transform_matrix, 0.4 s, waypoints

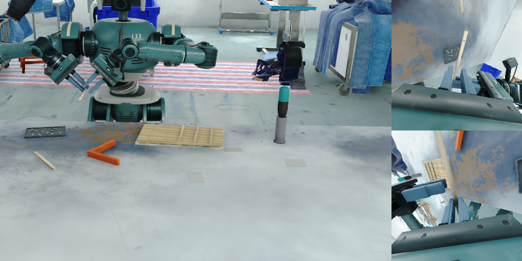R 395 -116 177, 0 71 -71, 0 -71 -71, 9. L 438 -91 189, 0 -71 -71, 0 -71 71, 19. Base. Camera 2243 206 705, -94 5 -35, 4 100 3
right matrix: 1.000 0.002 -0.001 0.395 0.003 -0.707 0.708 -0.116 0.000 -0.708 -0.707 0.177; gripper: 0.009
left matrix: 1.000 -0.004 -0.003 0.438 -0.005 -0.708 -0.707 -0.091 0.001 0.707 -0.708 0.189; gripper: 0.019
base: 0.000 0.000 0.000

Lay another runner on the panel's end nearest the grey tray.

right matrix: 1.000 0.002 -0.001 0.395 0.003 -0.706 0.708 -0.117 0.001 -0.708 -0.706 0.177; gripper: 0.000
left matrix: 1.000 0.001 0.005 0.437 0.004 -0.705 -0.709 -0.098 0.003 0.709 -0.705 0.181; gripper: 0.022
